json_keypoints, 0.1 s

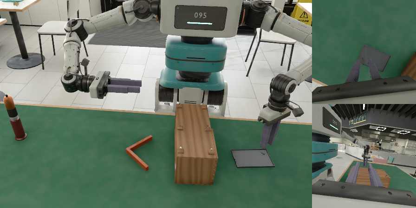R 386 -220 267, 0 100 0, 100 0 0, 34. L 425 290 70, 5 0 -100, 63 -77 3, 30. Base. Camera 1275 -68 813, -82 -8 -57, -10 99 1
{"right": {"points": [386.8, -340.2, 266.5, 359.5, -220.3, 266.9, 413.2, -220.1, 266.7]}, "left": {"points": [418.8, 289.6, 189.5, 441.1, 270.5, 70.5, 409.4, 309.1, 68.9]}, "base": [0.0, 0.0, 0.000]}

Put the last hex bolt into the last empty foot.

{"right": {"points": [386.9, -340.4, 266.9, 359.6, -220.5, 267.2, 413.2, -220.3, 267.0]}, "left": {"points": [418.4, 283.1, 170.4, 444.2, 282.1, 50.6, 406.3, 314.6, 52.5]}, "base": [-0.1, 0.0, 0.000]}
